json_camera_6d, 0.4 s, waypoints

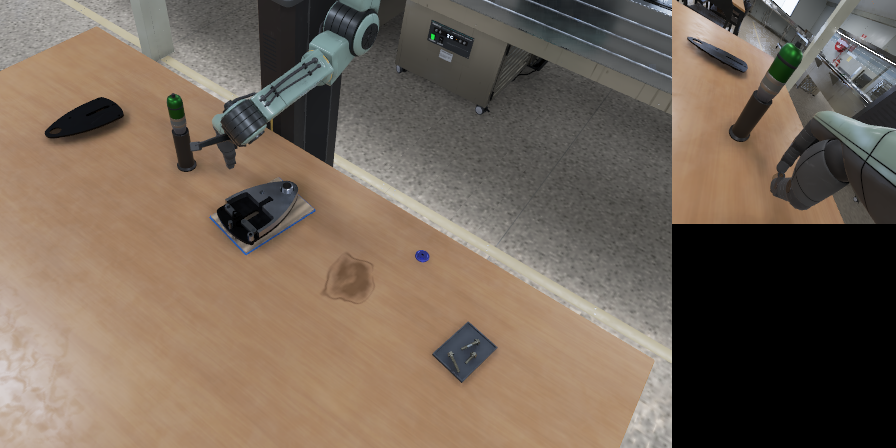R -255 -158 1295, -9 58 81, -30 -79 53, 1, tips 20 41 148, 21 70 150, 8 53 80, -13 50 71. Base. Camera 998, 7 -63 -77
{"arm": {"position": [-0.255, -0.158, 1.295], "rotation": [-0.948, 0.197, -0.251, -0.305, -0.793, 0.527], "gripper": 0.001, "thumb": [0.020, 0.041, 0.148], "index": [0.021, 0.070, 0.150], "middle": [0.008, 0.053, 0.080], "ring": [-0.013, 0.050, 0.071]}, "base": [0.000, 0.000, 0.000]}

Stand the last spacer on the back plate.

{"arm": {"position": [-0.260, -0.093, 1.243], "rotation": [-0.953, 0.188, -0.237, -0.290, -0.793, 0.536], "gripper": 0.000, "thumb": [0.020, 0.047, 0.148], "index": [0.022, 0.065, 0.149], "middle": [0.008, 0.053, 0.080], "ring": [-0.013, 0.049, 0.072]}, "base": [0.000, 0.000, 0.000]}
